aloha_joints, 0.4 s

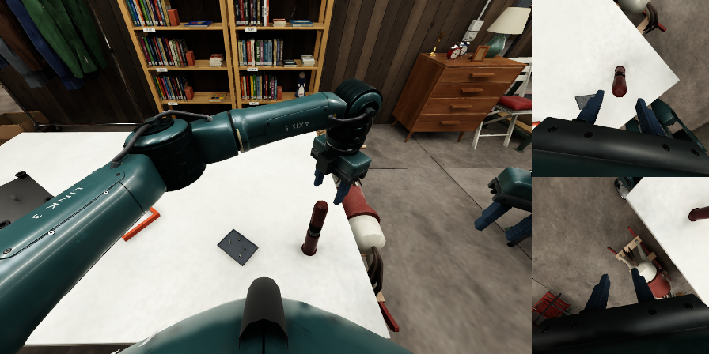R joints 96 95 -92 116 -89 94 51, 330 -451 287, 0 0 -100, 49 87 0, 38. L joints 86 -14 -81 62 -98 97 16, 440 -149 282, 0 0 -100, -86 -51 -1, 56. Torso joints 459. Base. Camera 112 -1 632, 73 -1 -68, -1 -100 0
[1.502, -0.248, -1.416, 1.086, -1.711, 1.691, 0.282, 0.51, 1.679, 1.658, -1.602, 2.025, -1.547, 1.643, 0.885, 0.35, 0.459, 0.000, 0.000, 0.000]

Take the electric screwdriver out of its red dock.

[1.476, -0.235, -1.430, 1.105, -1.727, 1.674, 0.401, 0.51, 1.679, 1.658, -1.602, 2.026, -1.547, 1.644, 0.885, 0.35, 0.459, 0.000, 0.000, 0.000]
